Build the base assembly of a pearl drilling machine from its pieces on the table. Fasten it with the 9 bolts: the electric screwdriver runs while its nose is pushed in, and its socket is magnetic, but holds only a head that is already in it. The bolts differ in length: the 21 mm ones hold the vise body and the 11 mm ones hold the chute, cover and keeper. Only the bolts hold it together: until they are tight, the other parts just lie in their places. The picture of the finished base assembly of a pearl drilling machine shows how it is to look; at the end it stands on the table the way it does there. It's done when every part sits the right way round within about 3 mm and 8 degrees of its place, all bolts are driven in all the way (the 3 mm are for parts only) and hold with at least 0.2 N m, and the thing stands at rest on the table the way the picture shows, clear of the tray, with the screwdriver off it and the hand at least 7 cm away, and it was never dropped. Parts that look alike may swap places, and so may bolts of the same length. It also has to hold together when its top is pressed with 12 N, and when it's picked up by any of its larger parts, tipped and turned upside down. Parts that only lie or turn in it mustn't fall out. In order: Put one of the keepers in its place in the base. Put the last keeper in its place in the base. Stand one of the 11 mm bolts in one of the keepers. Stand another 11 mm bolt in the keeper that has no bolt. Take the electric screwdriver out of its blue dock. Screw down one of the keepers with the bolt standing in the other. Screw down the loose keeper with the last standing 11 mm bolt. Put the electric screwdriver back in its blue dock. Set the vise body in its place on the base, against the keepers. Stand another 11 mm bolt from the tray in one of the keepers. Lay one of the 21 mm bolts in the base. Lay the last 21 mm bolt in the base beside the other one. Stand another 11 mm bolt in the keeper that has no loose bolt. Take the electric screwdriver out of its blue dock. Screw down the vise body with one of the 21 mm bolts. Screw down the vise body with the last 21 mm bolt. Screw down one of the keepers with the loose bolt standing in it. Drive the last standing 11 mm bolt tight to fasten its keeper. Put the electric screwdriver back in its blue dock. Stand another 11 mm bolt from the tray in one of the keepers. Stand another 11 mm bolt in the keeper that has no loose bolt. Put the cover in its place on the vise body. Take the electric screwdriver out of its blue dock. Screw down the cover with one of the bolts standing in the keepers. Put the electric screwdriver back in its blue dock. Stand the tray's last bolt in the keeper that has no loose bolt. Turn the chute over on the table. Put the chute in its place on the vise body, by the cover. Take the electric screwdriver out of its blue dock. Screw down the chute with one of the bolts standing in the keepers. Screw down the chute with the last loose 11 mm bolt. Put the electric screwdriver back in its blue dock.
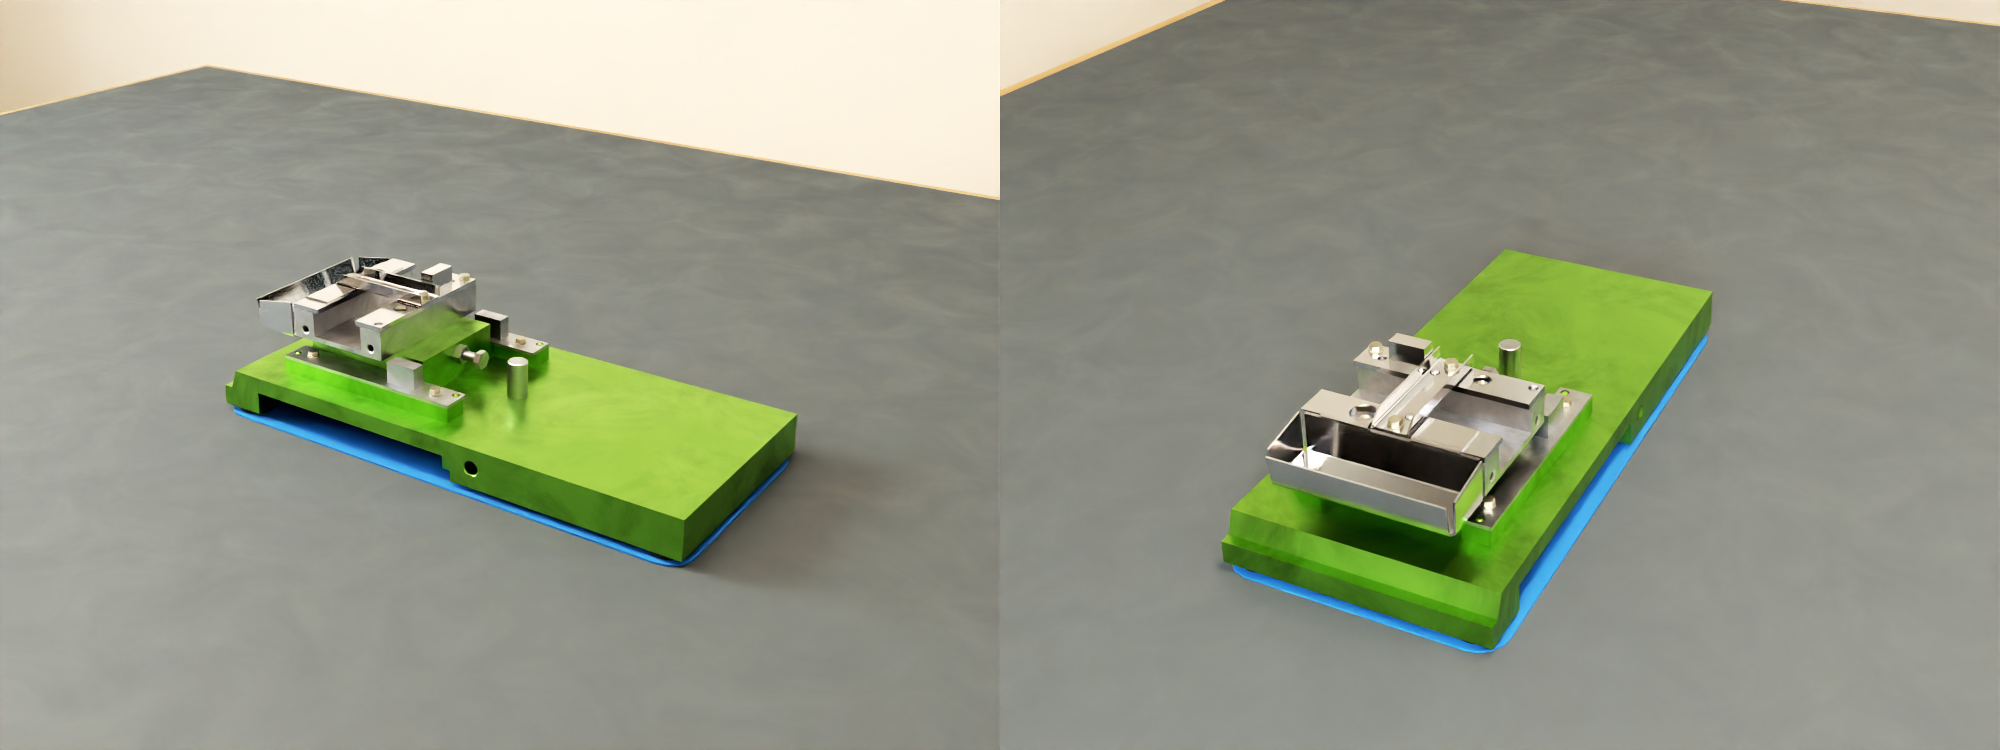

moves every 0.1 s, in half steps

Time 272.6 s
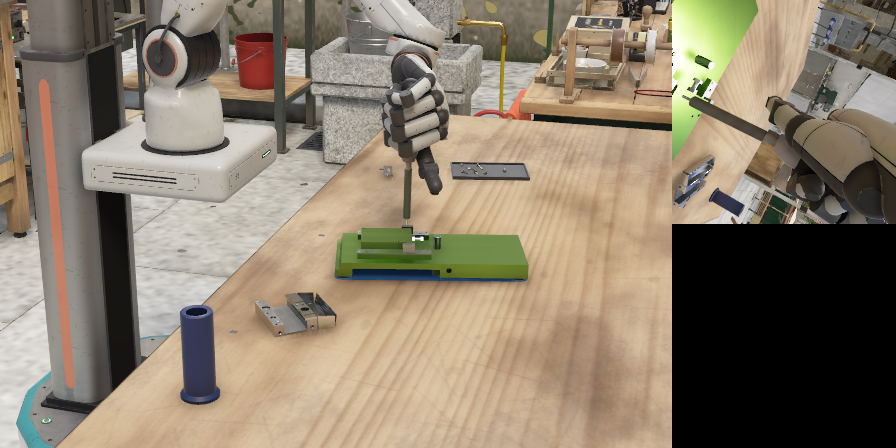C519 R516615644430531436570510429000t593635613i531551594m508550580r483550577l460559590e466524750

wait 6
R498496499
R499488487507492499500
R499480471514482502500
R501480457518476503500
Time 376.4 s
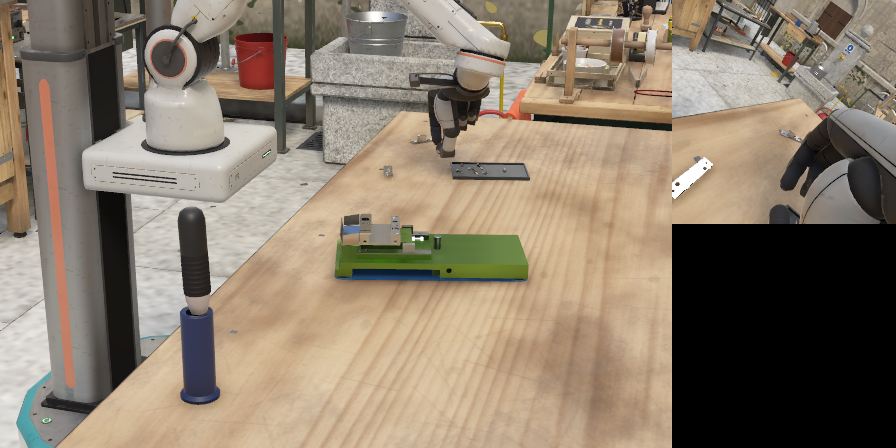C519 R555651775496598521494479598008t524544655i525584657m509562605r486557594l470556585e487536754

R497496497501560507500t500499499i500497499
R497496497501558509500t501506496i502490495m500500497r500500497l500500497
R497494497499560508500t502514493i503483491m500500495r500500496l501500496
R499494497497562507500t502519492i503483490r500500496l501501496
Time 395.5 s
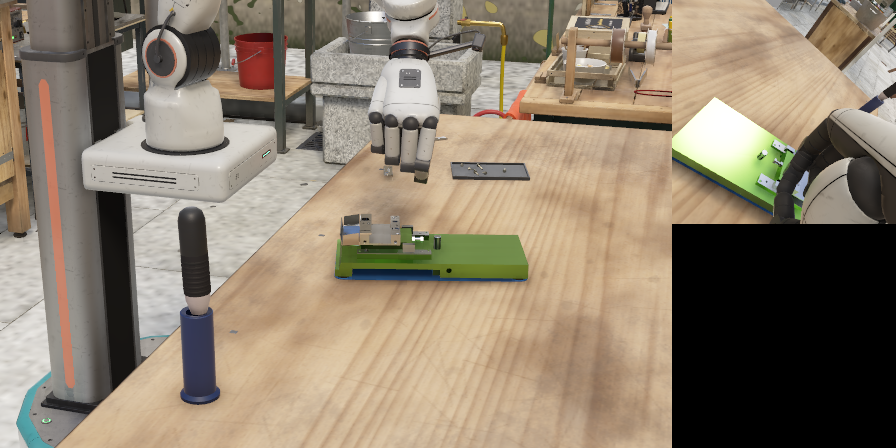C519 R536637672499600502491502400000t524557655i527573657m510563595r486558585l470558577e459520754

R438508426
R441508434
R451512447496498500500
R466514462
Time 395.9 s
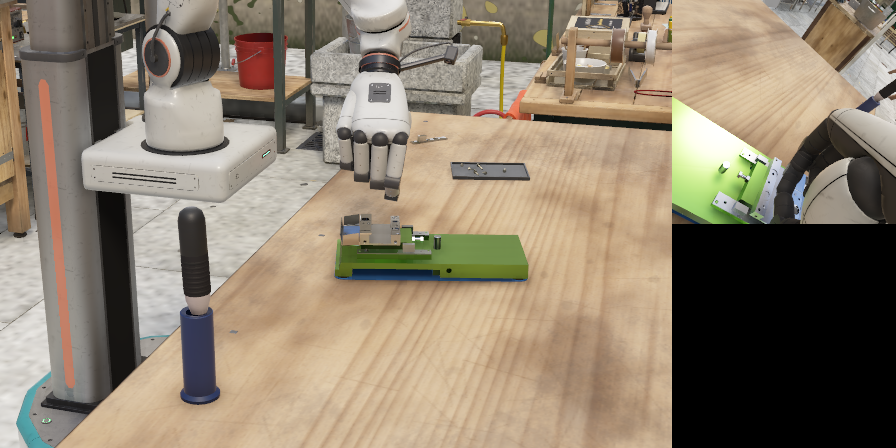C519 R524639658500600501492501400000t524557655i527573657m510563595r486558585l470558577e455520750

R483510480
hold
hold
hold
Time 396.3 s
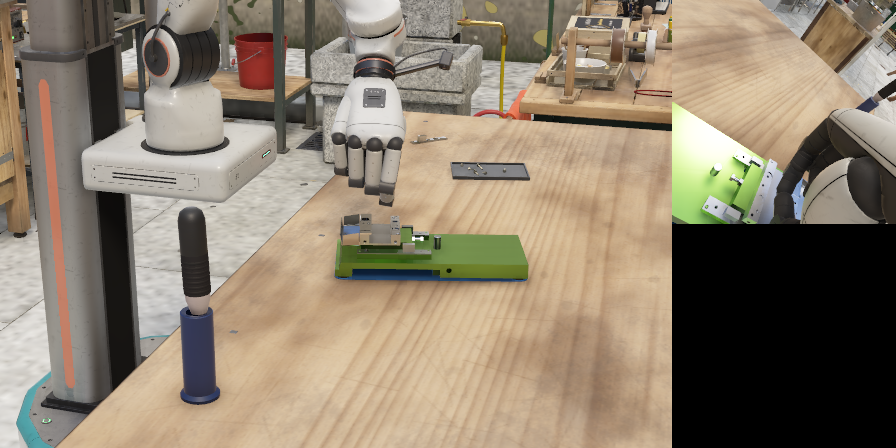C519 R523640657499600500492500400000t524557655i527573657m510563595r486558585l470558577e455520749

hold
hold
hold
R497498501
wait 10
R511502505
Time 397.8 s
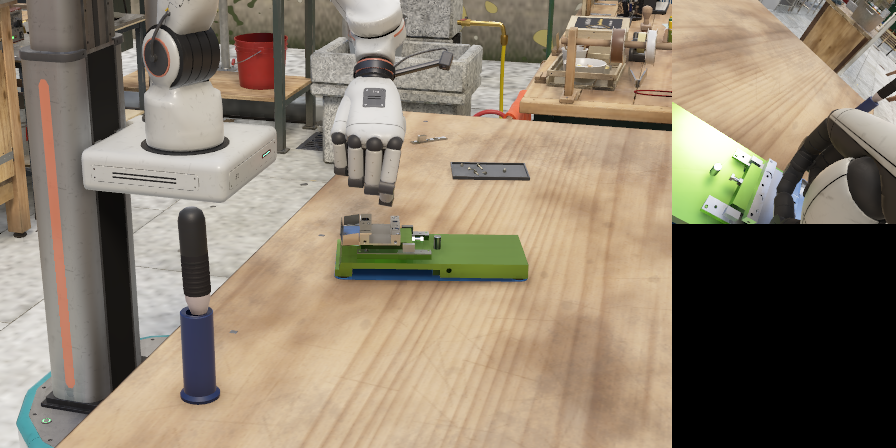C519 R523640657499600500492500400000t524557655i527573657m510563595r486558585l470558577e455520749

R530504511
R540510513
R538518514
R528526510
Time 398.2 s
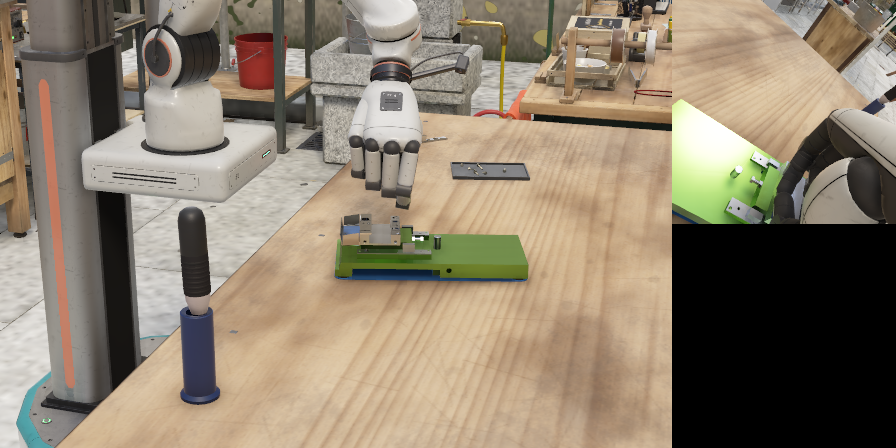C519 R530643659499600500492500400000t524557655i527573657m510563595r486558585l470558577e460522748

R518530508501500498500
R511530505
R503524503
R499514502
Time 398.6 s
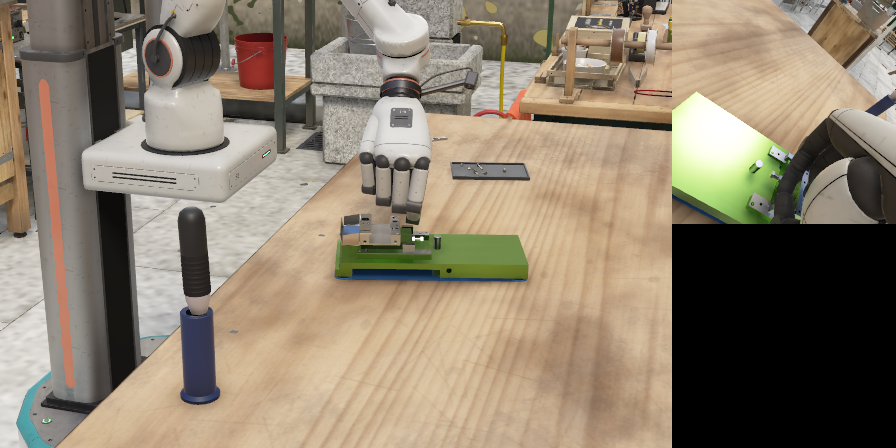C519 R533649660499600500492500400000t524557655i527573657m510563595r486558585l470558577e464524745

hold
hold
hold
Rt502504497
Ri500499499
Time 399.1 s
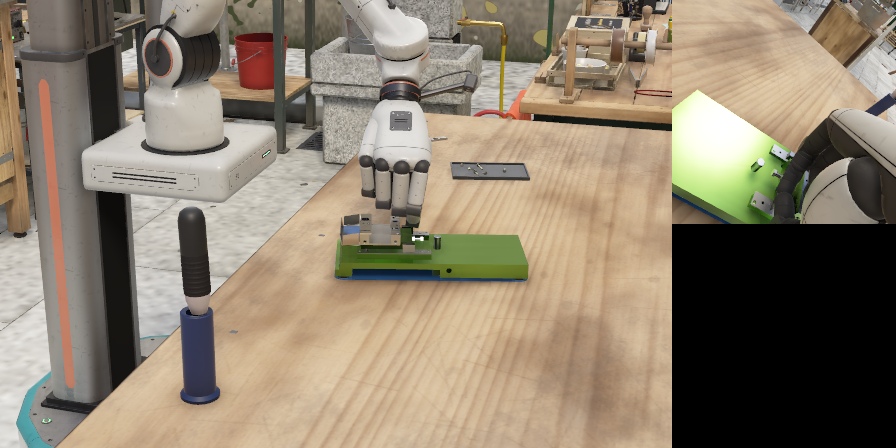C519 R534650660500600500492500400000t524557655i527573657m510563595r486558585l470558577e464525745

hold
hold
Rt501504498
hold
hold
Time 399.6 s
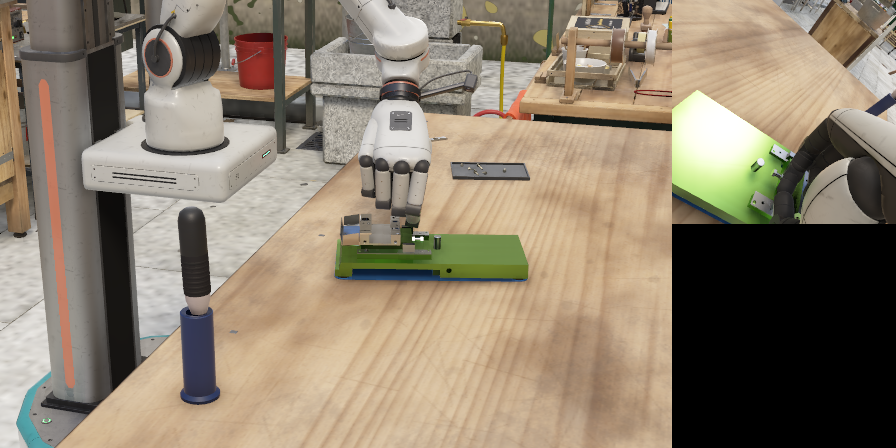C519 R534650660500600500492500400000t525558654i527574656m510563595r486558585l470558577e464525745

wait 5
R498500499
R498502499
R498504499
hold
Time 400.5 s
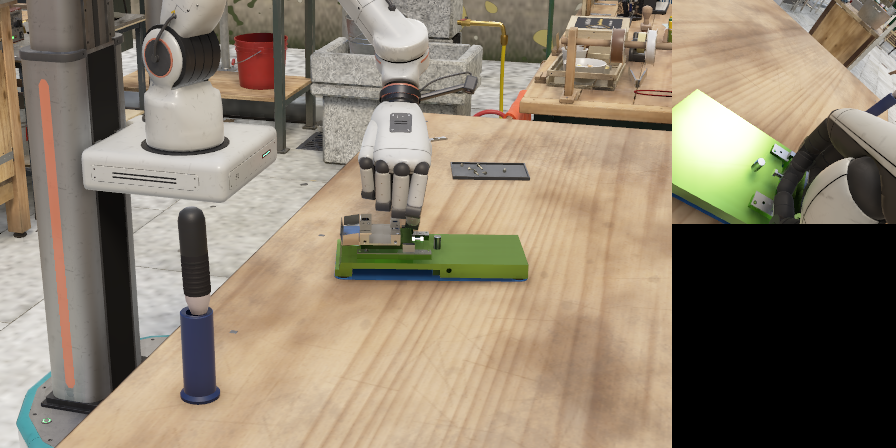C519 R534651660500600500492500400000t525558654i527574656m510563595r486558585l470558577e465525745

R497504501t500504498
R497504501
R497506501
R498506499
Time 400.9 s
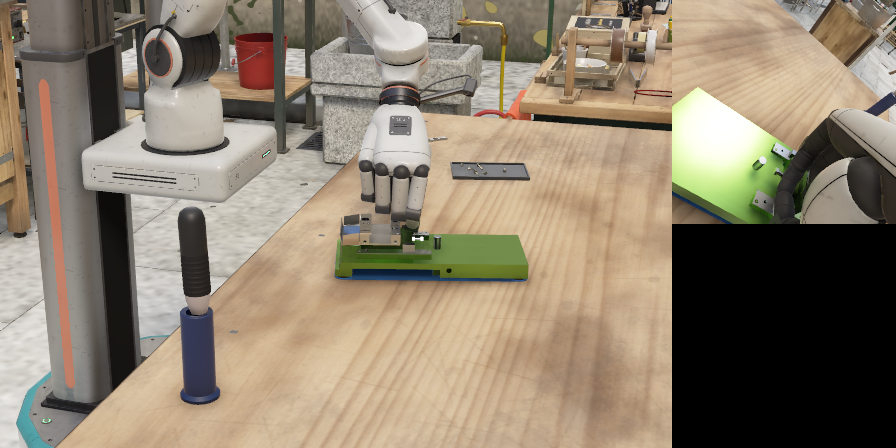C519 R533652660500600500492500400000t525558654i527574656m510563595r486558585l470558577e465525745

R497498501
hold
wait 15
R500498500
hold
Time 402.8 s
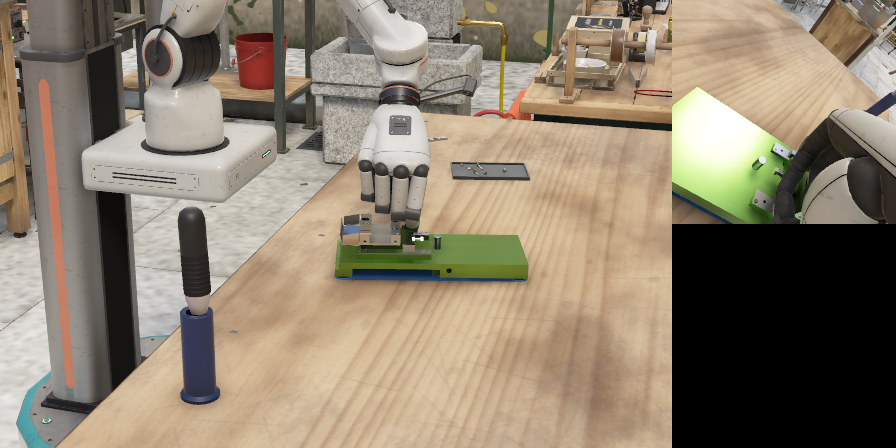C519 R533652660500600500492500400000t525558654i527574656m510563595r486558585l470558577e465525745

R500498500t500502499i500499500
Rt500501500i500499500
Rt500499500i500501500
Rt500498500i500502500
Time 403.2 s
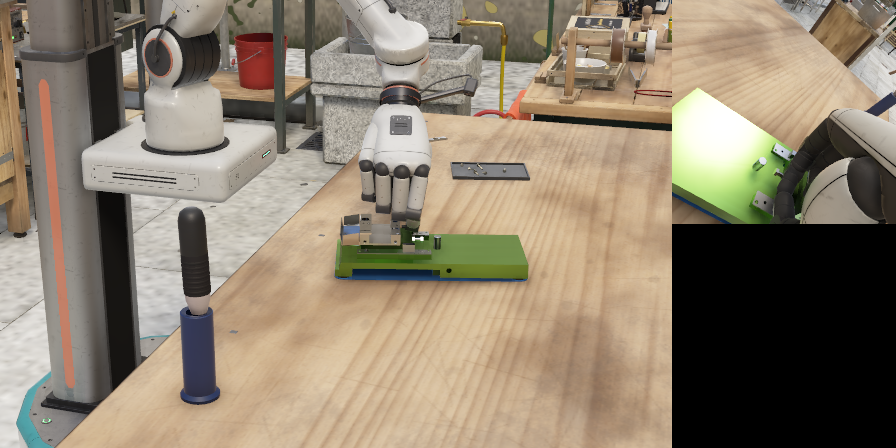C519 R534652659500600500492500400000t525557654i527574657m510563595r486558585l470558577e465525744

Rt500497500i500503500
Ri499504500m500500503r500499502l500499502
hold
Rr500500502
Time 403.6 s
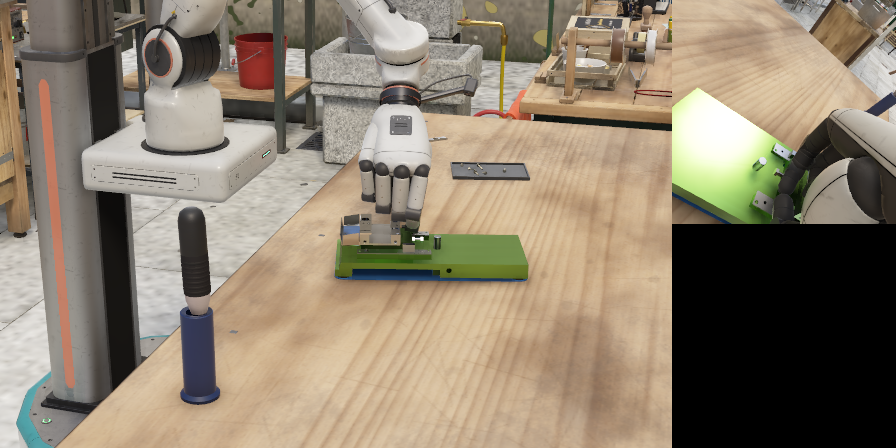C519 R534652659500600500492500400000t524555654i526578656m510562597r486558586l469557578e465525744

R499498502
R498498504
R498498506
R498498504m499500503r500500503l501500502
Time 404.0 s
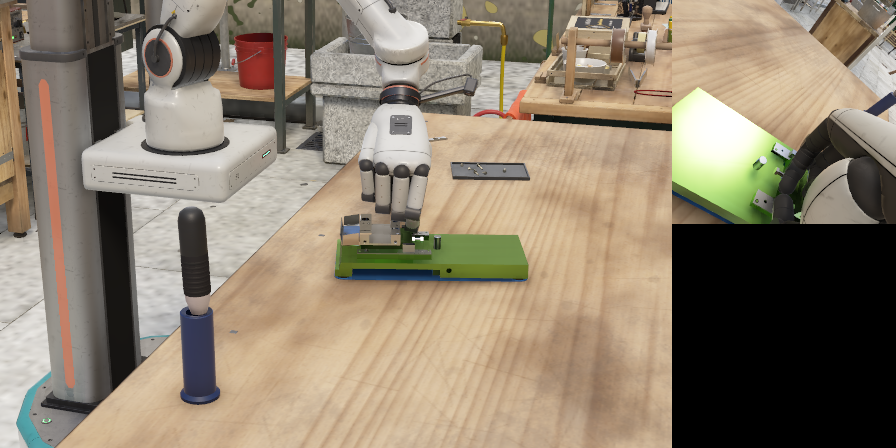C519 R534651660500600500492500400000t524555654i526579657m510562598r486558587l469557579e465525745

R498498499m499499505l501499503
R500498494r500500503l501499504
R499498491m500500503r500500503
Rm500501503r500500503l500500503
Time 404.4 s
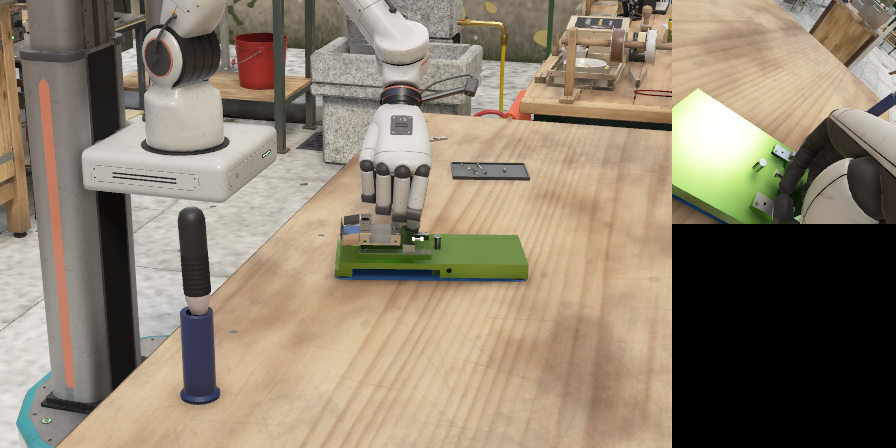C519 R534651659500600500492500400000t524555654i526579657m509561602r486558591l470556583e465525744

Rt500496500i500504500
Rr500499502
Rm500500501
R499498502
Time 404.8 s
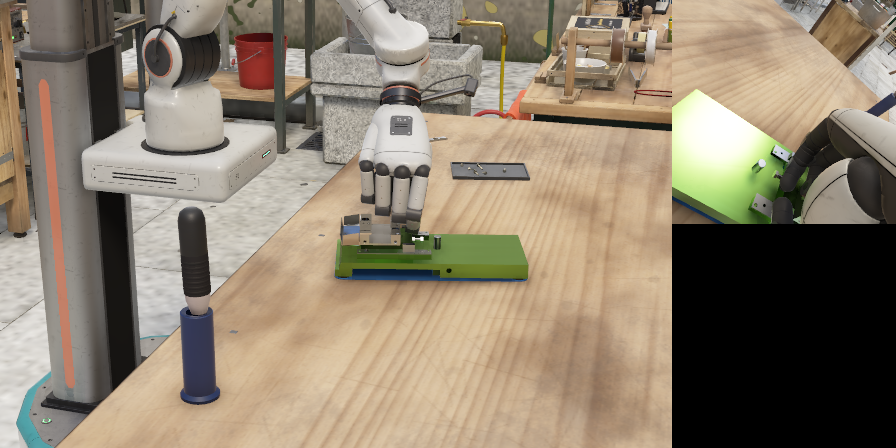C519 R534651659500600500492500400001t524551654i526583657m509562605r486557594l470556585e465525744

hold
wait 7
R497492501
R495474502
R489456500
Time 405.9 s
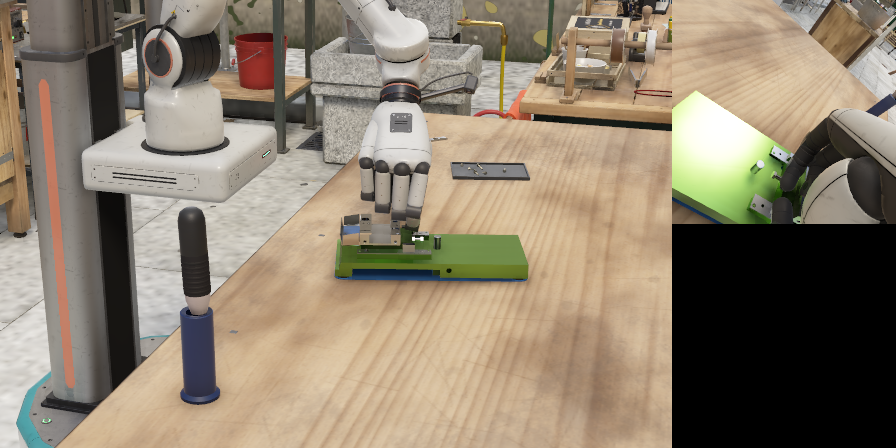C519 R533649659500600500492500400001t524551654i526583657m509562605r486557594l470556585e464525745

R476454496
R464462492
R460472492
R464480493
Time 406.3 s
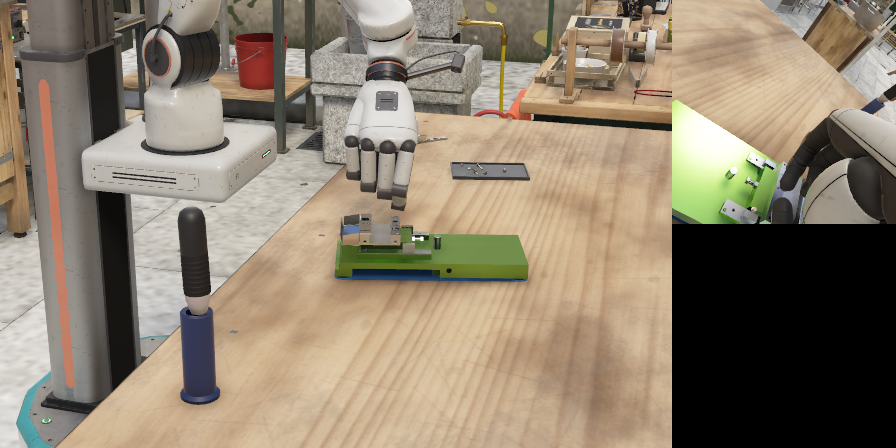C519 R527641657500600500492500400001t524551654i526583657m509562605r486557594l470556585e458521748

R480490496
hold
hold
hold
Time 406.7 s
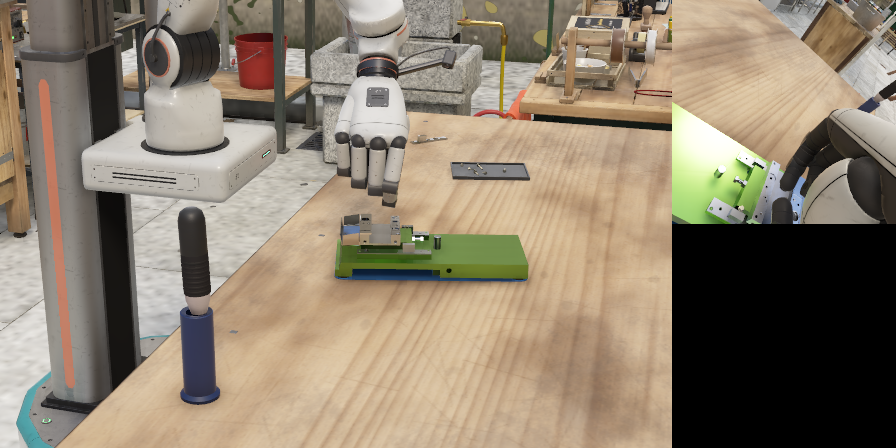C519 R525640657500600500492500400001t524551654i526583657m509562605r486557594l470556585e456520749

R497498501
hold
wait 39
R509496510500502500500
R531490530500506500500
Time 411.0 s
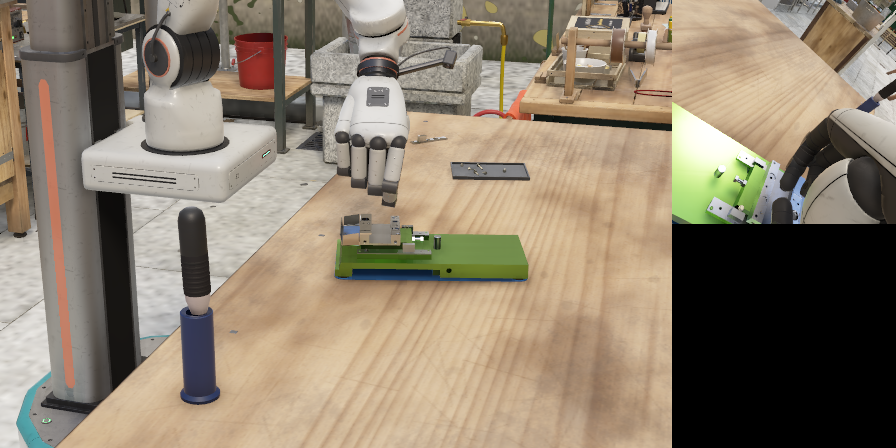C519 R524640657500600500492500400001t524551654i526583657m509562605r486557594l470556585e456520749

R551488550500510500500
R565492567500518500500
R569496574501524503500
R567496578501526503500
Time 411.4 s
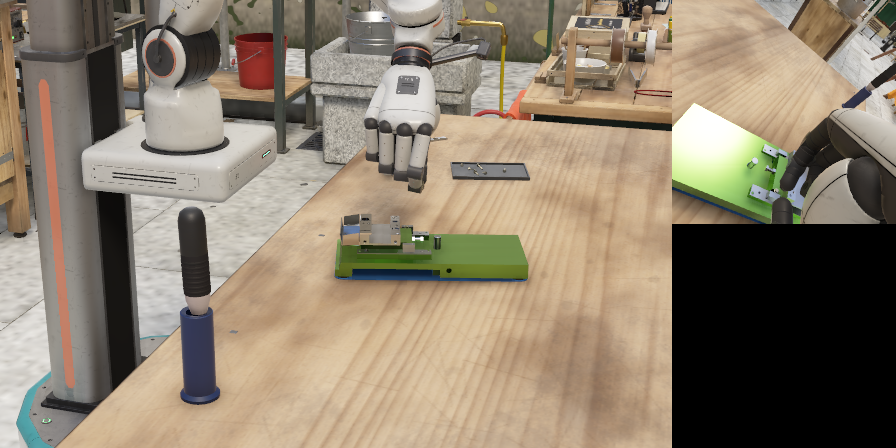C519 R538638670500600500479500402001t524551654i526583657m509562605r486557594l470556585e463522751

R564496581502526501500
R558496583503528499500
R555498586503528499500
R550500586502528501500
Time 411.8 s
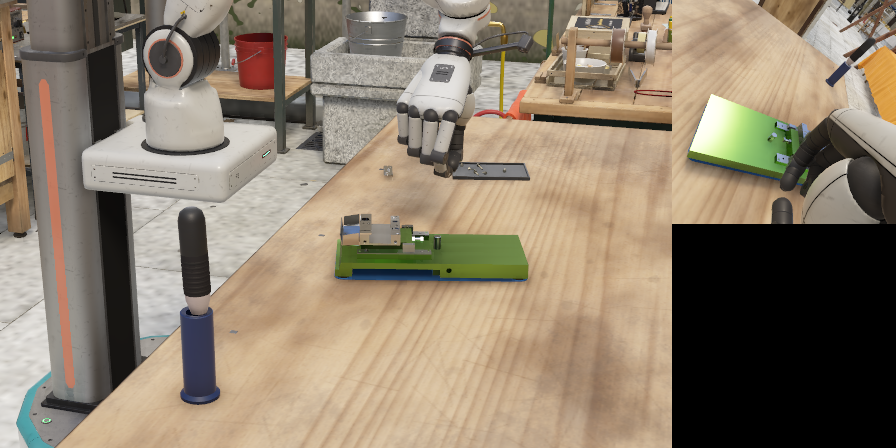C519 R551637688500600500458500409001t524551654i526583657m509562605r486557594l470556585e474527755

R547500589502530501500
R543502588502530501500
R538504590503530499500
R534506595504530500500
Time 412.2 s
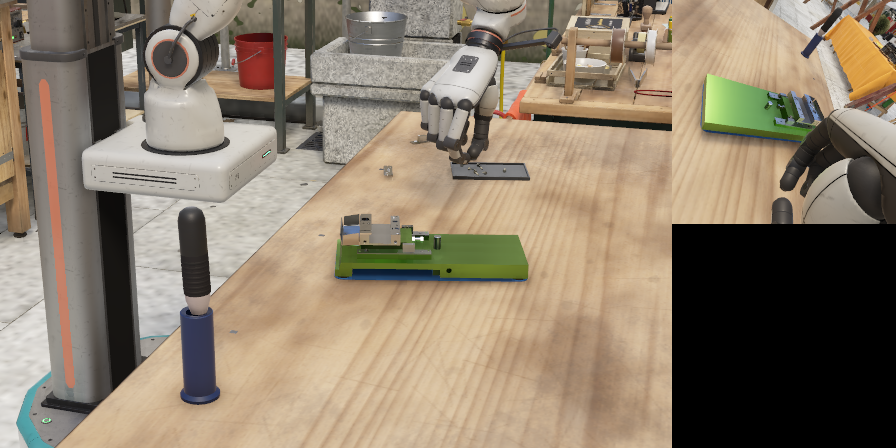C519 R561638707500600499439499421001t524551654i526583657m509562605r486557594l470556585e485533759

R531504596504530500500
R531504597503530499500
R528506599502528501500
R524508597502528501500
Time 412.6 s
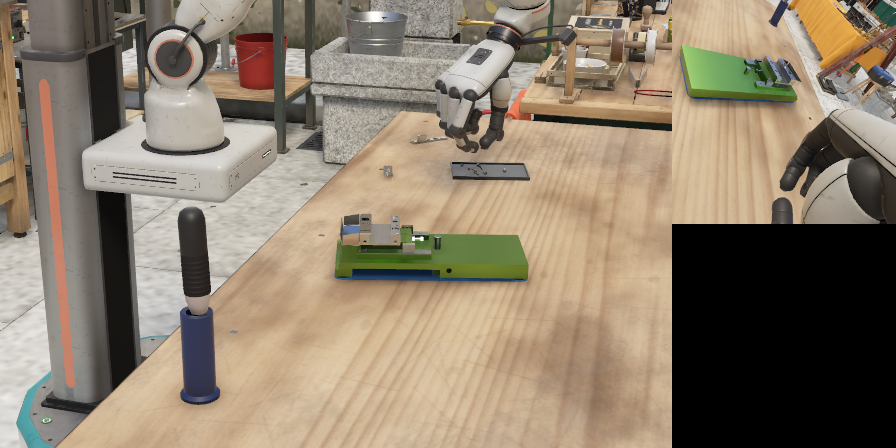C519 R568639728500600499423499437001t524551654i526583657m509562605r486557594l470556585e494540765

R519510599504528500500
R515514599504528500500
R509516602503528499500
R504516604503528499500
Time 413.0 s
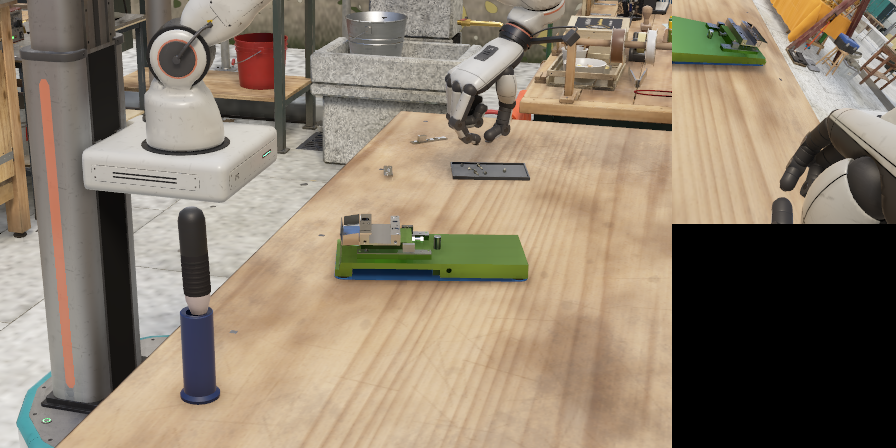C519 R572642750499600500411499455001t524551654i526583657m509562605r486557594l470556585e501547771

R501514605503526499500
R499516601503524499500
R496520596504520500500
R495526585504514500500
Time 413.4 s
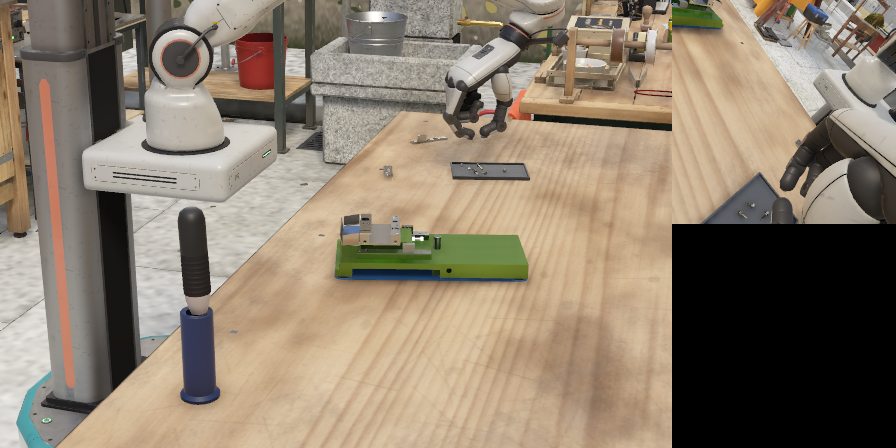C519 R572646772500600500404500471001t524551654i526583657m509562605r486557594l470556585e504553778

R494528567503508499500
R493528543
R495522522
R497510507
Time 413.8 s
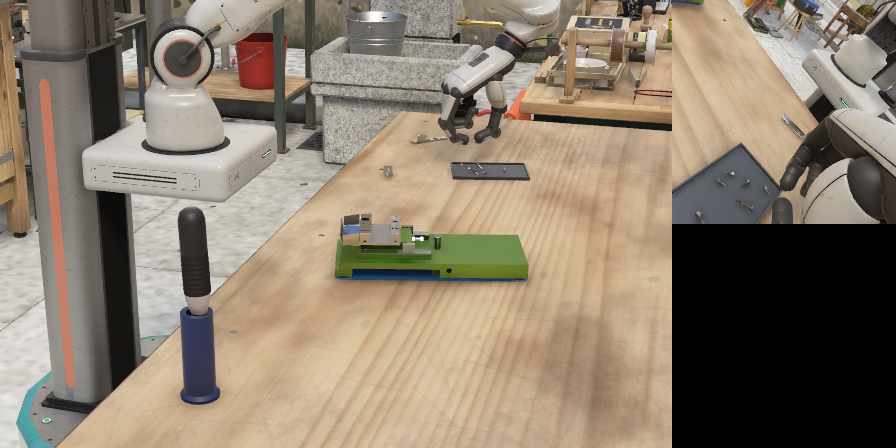C519 R571652783500600500403500475001t524551654i526583657m509562605r486557594l470556585e506555782

hold
R498496499503500499500
R498498499
hold
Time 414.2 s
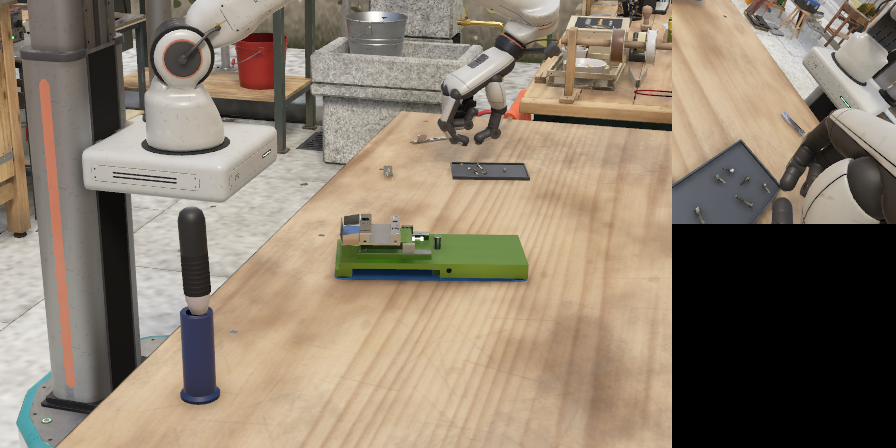C519 R572653783500600501403500475001t524551654i526583657m509562605r486557594l470556585e505555782

hold
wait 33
R497498497
R503508488
R512520477
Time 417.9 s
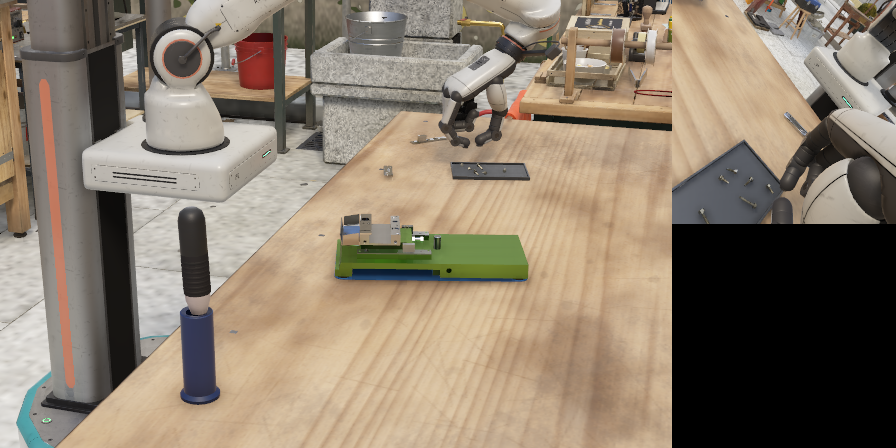C519 R572654782500600501403500475001t524551654i526583657m509562605r486557594l470556585e506556782

R513526473
R511526479
R507524488
R503520493
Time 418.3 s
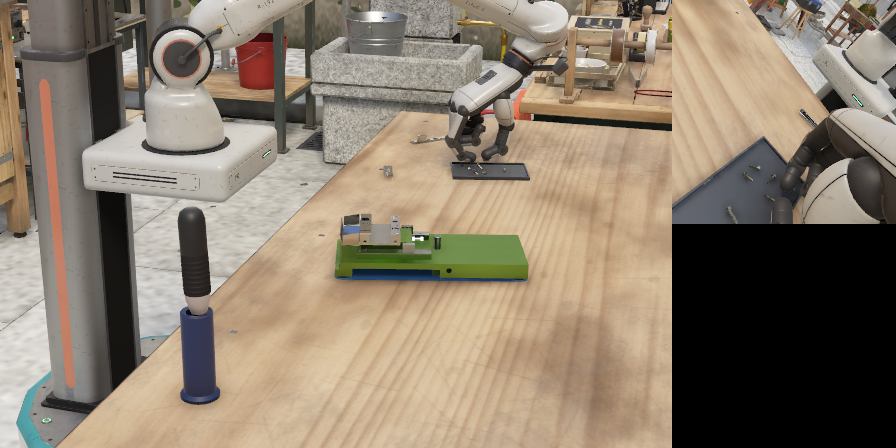C519 R575660778500600501403500475001t524551654i526583657m509562605r486557594l470556585e509561780

R500512496
hold
R498498499
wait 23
R498500499
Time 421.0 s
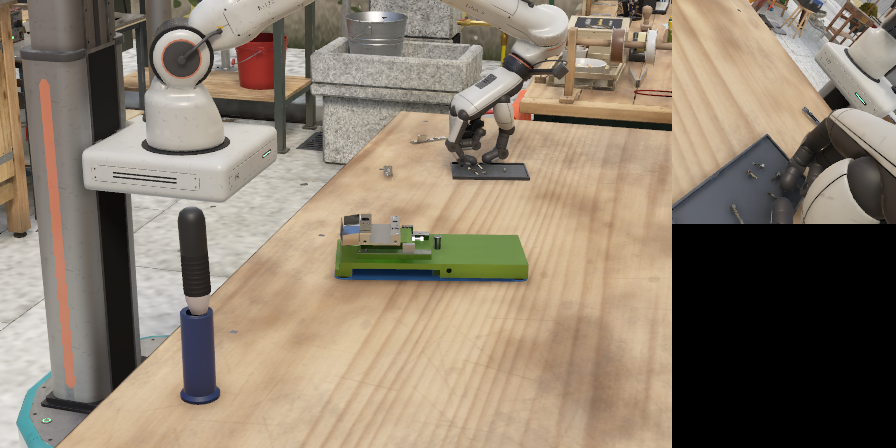C519 R575661778500600501403500475001t524551654i526583657m509562605r486557594l470556585e509561780

R498502499
R498502499
R498502499
R498502499
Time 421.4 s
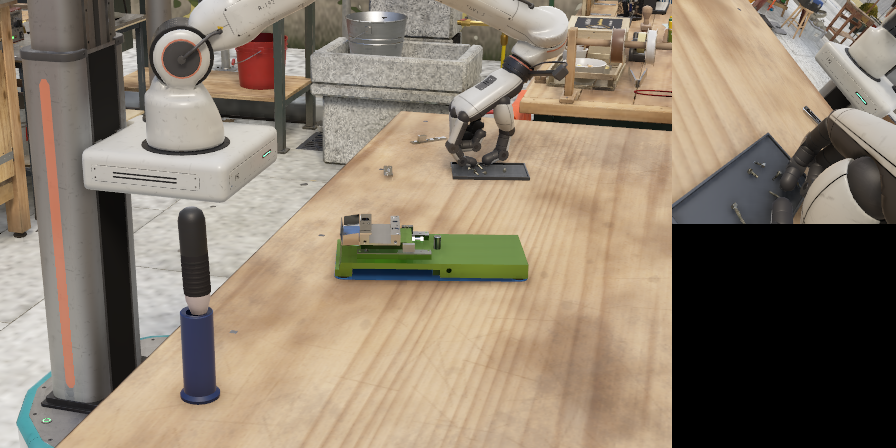C519 R575662778500600501403500475001t524551654i526583657m509562605r486557594l470556585e510562780

R498504499
R498504499
R498498499
hold
Ri499500500
R496498498
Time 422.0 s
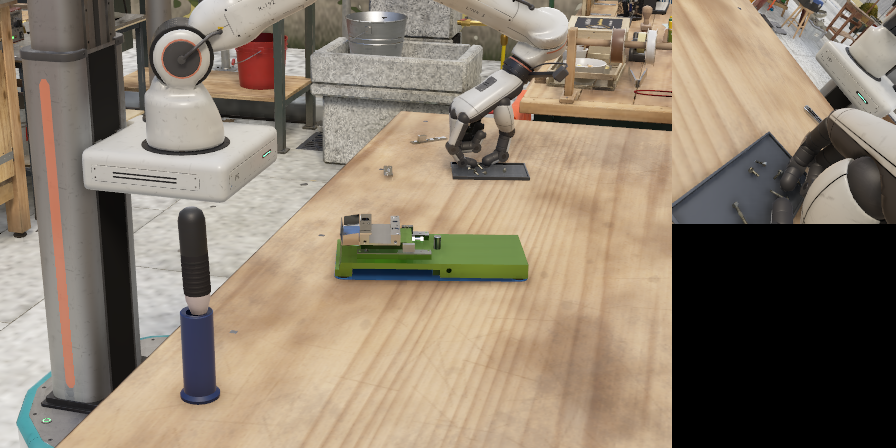C519 R575663778500600501403500475001t524551654i526583656m509562605r486557594l470556585e510562780

hold
hold
R498498499
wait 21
Rt500505500i501495500
hold
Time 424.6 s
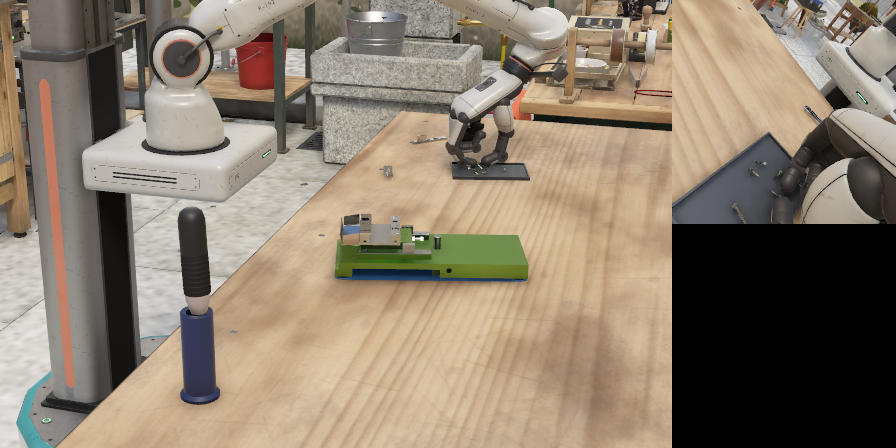C519 R575663778500600501403500475000t524551654i526582656m509562605r486557594l470556585e510562780

hold
Rt500503500i500495500
Rt500503500
Rt500503500i500496500
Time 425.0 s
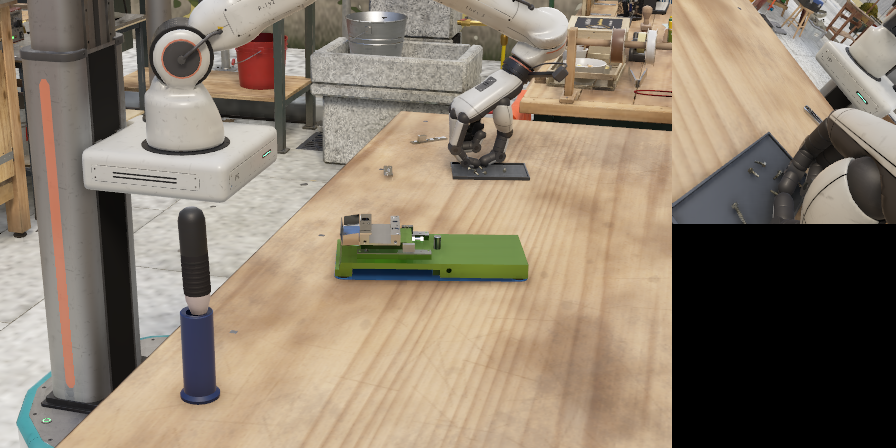C519 R575663778500600501403500475000t524557655i526576657m509562605r486557594l470556585e510562780

Rt500500499i500499500
Rt500502498i500497498m500500499r500501498l500500499
Rt501505497i501494497m500500495r500500496l501500496
Rt501506498r500500496
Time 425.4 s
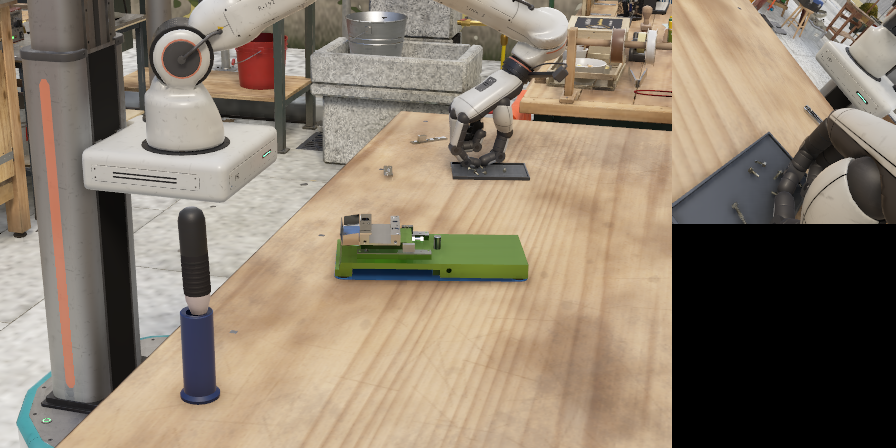C519 R575663778500600501403500475000t525558654i527574656m509562602r486557591l470556582e510562780

Rm500500495r500500496l501501496
Rm500500496r500500496l501501496
Ri501495498m500500496r500500496
Rm500500496r500501496l500501497
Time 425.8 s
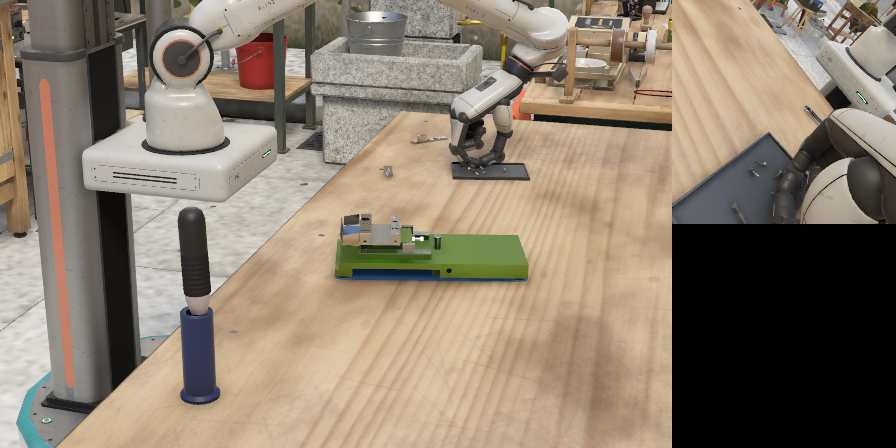C519 R575663778500600501403500475000t525558654i527574656m509562596r486557586l470557578e510562780

Rm500500496r500501496l500501497
Rt501506497i501495497m500500496r500501496l500501497
R498496499m500500496r499501496l500501497
R498484499m500501497
